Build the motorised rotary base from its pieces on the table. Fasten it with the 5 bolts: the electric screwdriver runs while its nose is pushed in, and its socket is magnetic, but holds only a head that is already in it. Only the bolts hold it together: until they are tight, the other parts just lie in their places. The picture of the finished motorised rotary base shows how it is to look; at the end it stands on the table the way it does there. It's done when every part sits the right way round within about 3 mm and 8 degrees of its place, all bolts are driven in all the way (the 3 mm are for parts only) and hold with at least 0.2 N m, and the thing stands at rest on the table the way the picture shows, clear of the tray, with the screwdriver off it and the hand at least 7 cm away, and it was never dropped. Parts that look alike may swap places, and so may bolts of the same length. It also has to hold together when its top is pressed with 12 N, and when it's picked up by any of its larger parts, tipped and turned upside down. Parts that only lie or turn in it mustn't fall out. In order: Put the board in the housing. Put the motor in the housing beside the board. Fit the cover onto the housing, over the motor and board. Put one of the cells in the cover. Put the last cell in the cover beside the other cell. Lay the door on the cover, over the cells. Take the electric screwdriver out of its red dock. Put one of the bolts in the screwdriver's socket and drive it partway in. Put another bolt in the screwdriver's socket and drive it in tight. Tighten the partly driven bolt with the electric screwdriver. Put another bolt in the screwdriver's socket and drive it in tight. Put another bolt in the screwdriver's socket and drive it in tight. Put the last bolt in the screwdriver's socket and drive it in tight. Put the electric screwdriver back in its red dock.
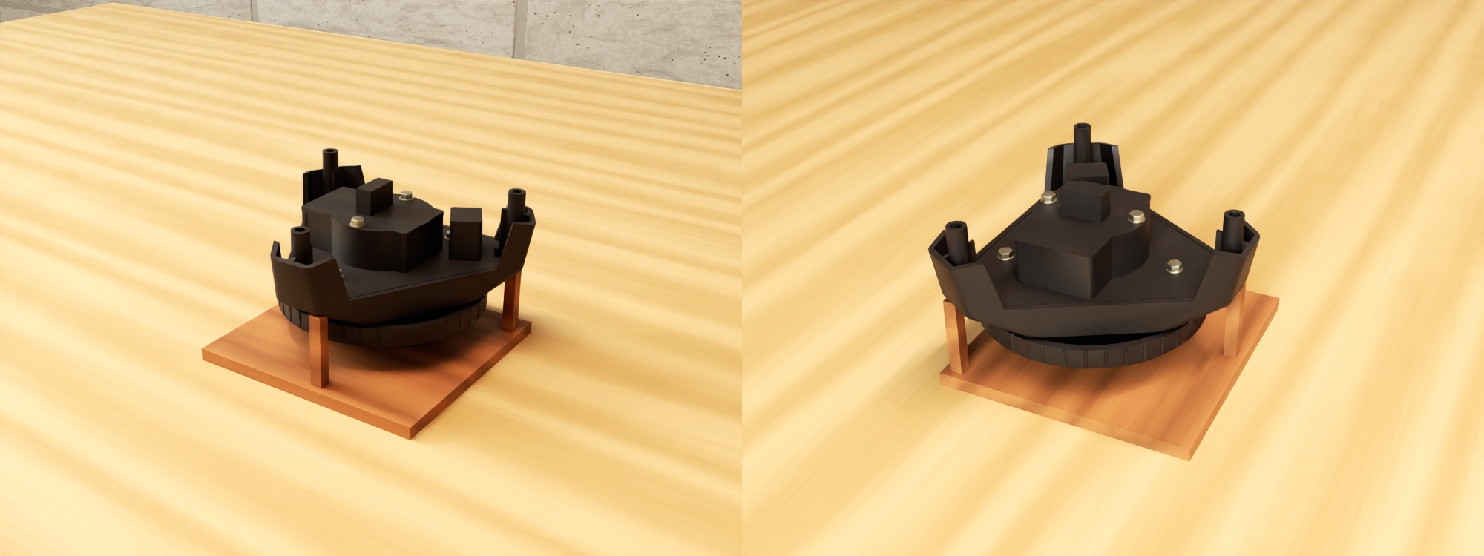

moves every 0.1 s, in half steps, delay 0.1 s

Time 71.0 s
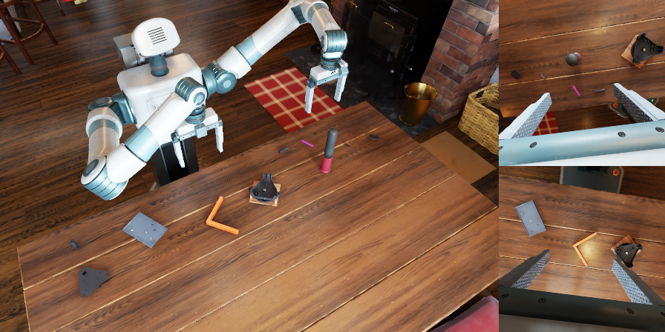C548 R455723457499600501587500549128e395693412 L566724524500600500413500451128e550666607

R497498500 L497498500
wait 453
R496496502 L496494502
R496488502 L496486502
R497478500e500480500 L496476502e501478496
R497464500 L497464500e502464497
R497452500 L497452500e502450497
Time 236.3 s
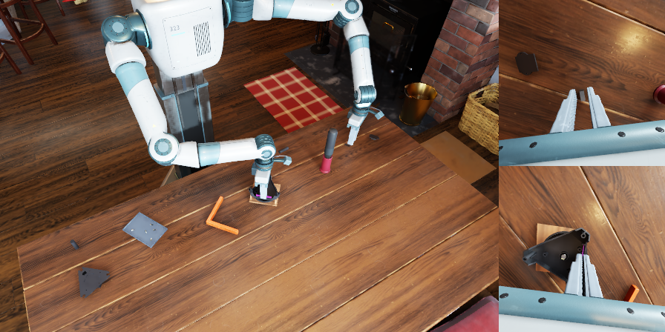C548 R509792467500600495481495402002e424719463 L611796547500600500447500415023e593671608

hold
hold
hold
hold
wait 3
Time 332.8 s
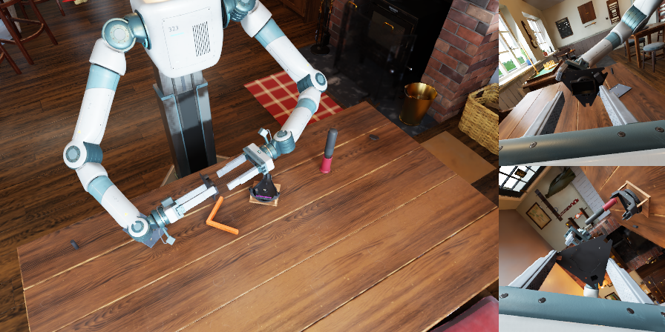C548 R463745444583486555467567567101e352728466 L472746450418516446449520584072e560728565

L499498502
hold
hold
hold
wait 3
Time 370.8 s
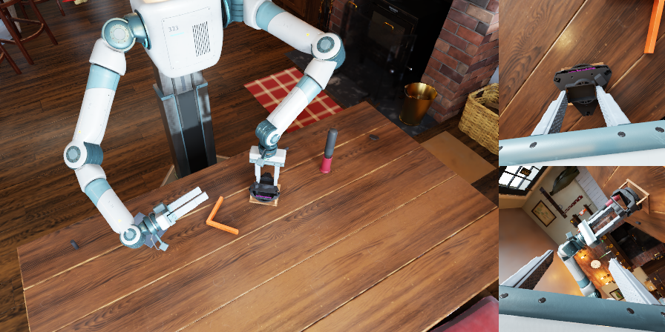C548 R456746438582483554468565569114e352727465 L512783477500600499402500519058e563666526

L500510503
L500512503
L500510503
L500510503
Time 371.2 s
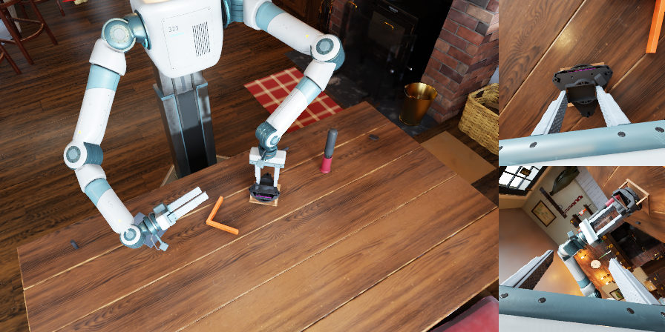C548 R456746438582483554468565569114e352727465 L512785477500600499402500519058e562667525

L500510503
L502510501
L502512501
L500512503
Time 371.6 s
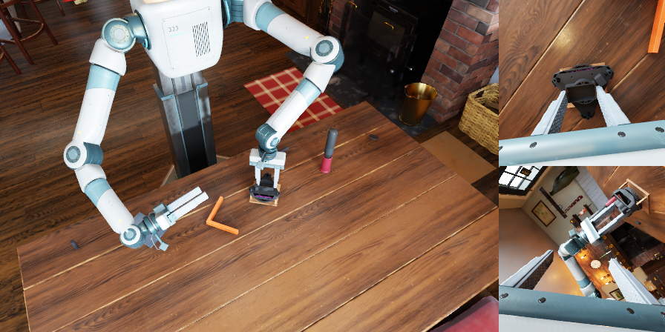C548 R456746438582483554468565569114e351727465 L512787477500600499402500519058e562668525

L500512503
L500510503
L500512503
L498512503e494506495
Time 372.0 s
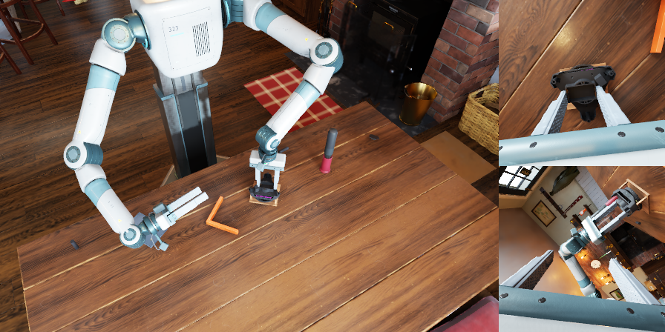C548 R456746438582483554468565569114e351727465 L512789477500600499402501519058e562670525

L498512503
L499510502
L500508503
L500506503
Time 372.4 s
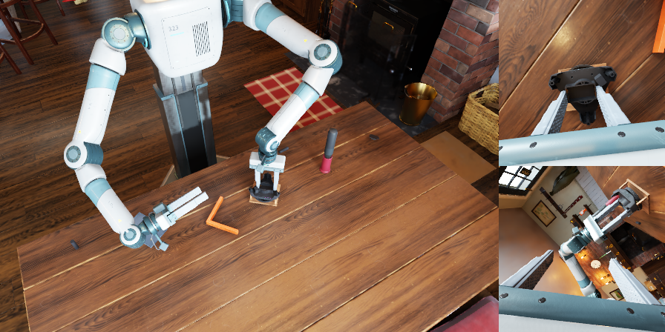C548 R456746438582483554468565569114e352727465 L512791477500600499402501519058e561671524

hold
hold
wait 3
L500498503
hold
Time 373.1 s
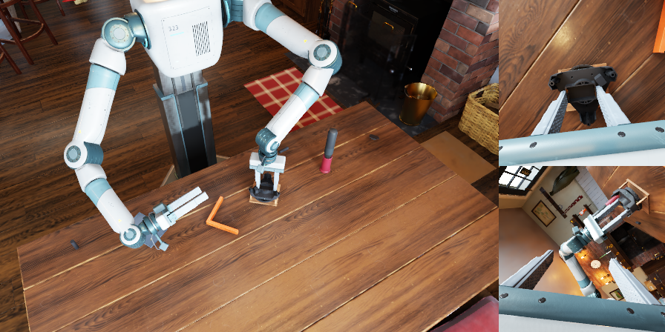C548 R456746439582483554468565569114e352727465 L512791477500600500402500519058e560671524

hold
hold
hold
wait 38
L500498503500500500515
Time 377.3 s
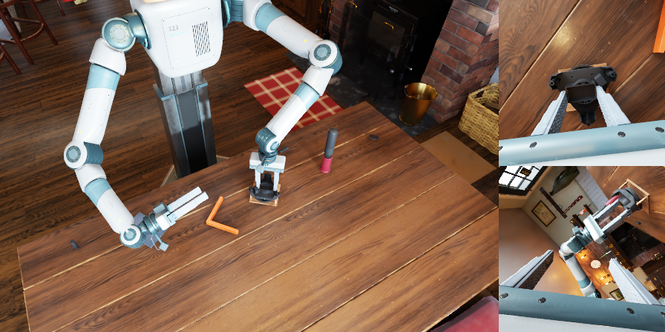C548 R456746438582483554468565569114e352727465 L512791477500600499402501519058e561671524

L500498503500500500506
hold
hold
hold
